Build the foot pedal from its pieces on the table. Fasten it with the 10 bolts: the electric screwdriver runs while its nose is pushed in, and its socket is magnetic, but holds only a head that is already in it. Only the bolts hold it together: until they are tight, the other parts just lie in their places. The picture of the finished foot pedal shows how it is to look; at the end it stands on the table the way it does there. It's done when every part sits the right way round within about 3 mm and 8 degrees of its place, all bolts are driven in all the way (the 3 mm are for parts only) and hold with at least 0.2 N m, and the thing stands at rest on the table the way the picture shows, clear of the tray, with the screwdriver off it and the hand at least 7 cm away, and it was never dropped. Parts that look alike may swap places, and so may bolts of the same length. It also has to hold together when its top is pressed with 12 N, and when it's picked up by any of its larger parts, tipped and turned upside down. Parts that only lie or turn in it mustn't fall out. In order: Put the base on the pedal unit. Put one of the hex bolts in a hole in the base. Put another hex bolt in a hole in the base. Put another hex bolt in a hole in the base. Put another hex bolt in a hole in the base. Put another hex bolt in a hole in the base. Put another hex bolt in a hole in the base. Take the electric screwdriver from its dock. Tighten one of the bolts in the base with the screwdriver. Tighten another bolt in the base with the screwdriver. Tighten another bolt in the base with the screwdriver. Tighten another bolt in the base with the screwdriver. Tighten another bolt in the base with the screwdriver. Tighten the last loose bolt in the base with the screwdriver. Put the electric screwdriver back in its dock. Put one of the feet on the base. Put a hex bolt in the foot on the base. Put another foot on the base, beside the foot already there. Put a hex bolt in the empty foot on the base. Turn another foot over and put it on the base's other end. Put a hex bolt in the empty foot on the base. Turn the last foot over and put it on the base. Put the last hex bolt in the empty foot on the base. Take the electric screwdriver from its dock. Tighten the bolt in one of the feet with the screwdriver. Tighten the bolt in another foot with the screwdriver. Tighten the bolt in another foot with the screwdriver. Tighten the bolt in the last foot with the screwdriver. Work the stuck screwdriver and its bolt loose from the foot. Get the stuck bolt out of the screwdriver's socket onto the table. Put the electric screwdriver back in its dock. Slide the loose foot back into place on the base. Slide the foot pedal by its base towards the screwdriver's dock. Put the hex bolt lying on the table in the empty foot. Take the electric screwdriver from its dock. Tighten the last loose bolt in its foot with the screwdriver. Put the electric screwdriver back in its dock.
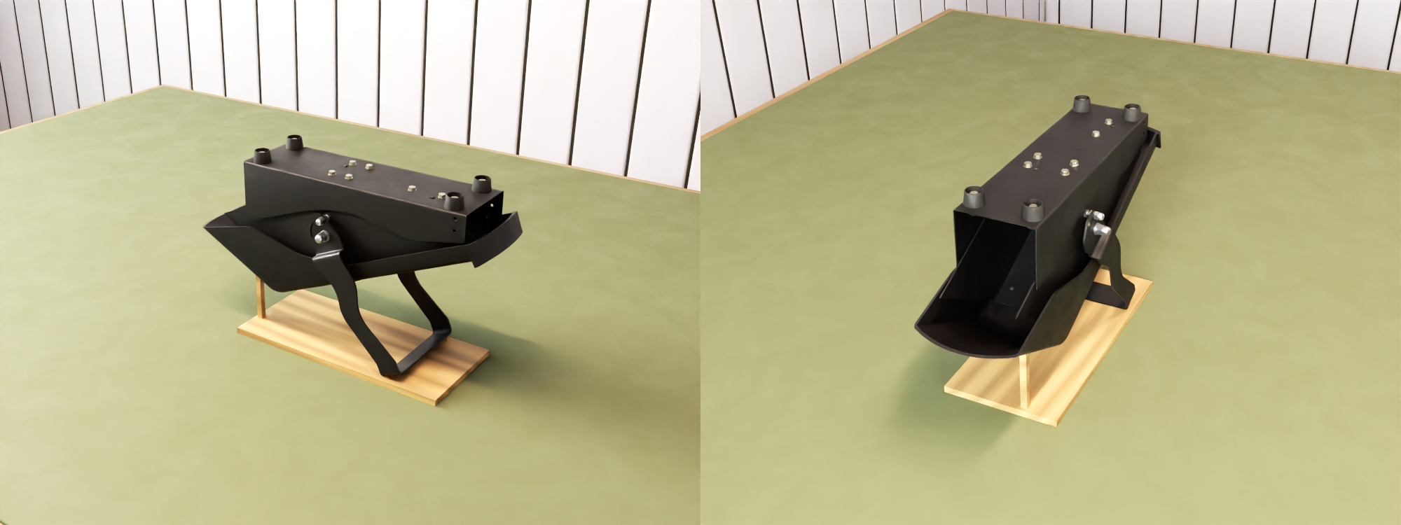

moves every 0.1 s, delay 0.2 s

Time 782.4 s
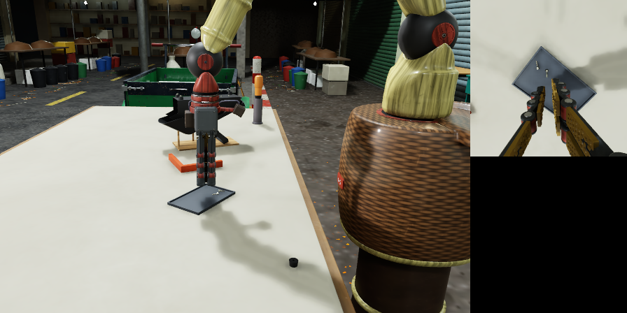C518 R483587475498600498513499401012e540428480

R506507502
R503507501
R501506501
R502505501
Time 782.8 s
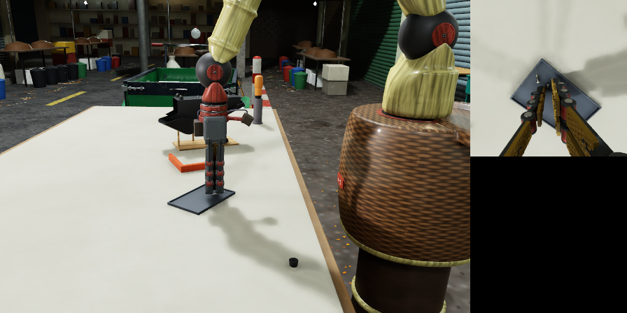C518 R487592475497600498513499401012e539430480

R501503501
R501501501
hold
hold
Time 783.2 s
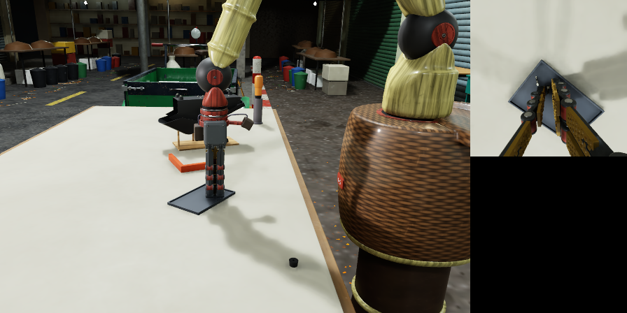C518 R487594475498600498513499401012e538432480

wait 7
R500500501500500500494
R500500501500500500494
R500500501500500500494
hold
R501497500
